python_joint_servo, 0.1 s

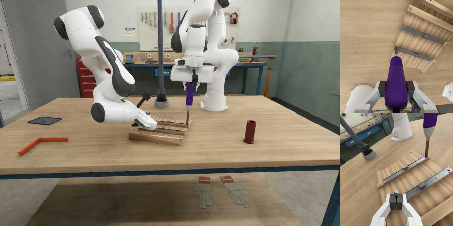R joints -10 43 30 112 34 80 55, 453 -70 861, -76 56 -33, 64 69 -32, 2. L joints -3 -19 37 155 23 41 15, 395 144 976, -1 -7 -100, 0 -100 7, 33. Camera 1343 5 1186, -94 4 -33, 4 100 0
right.servo_j([-0.178, 0.757, 0.524, 1.946, 0.598, 1.397, 0.957])
right.gripper.move(0.002)
left.servo_j([-0.055, -0.333, 0.643, 2.700, 0.402, 0.721, 0.260])
left.gripper.move(0.033)

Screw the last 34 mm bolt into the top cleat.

right.gripper.move(0.000)
left.servo_j([-0.024, -0.326, 0.528, 2.731, 0.530, 0.708, 0.082])
left.gripper.move(0.000)
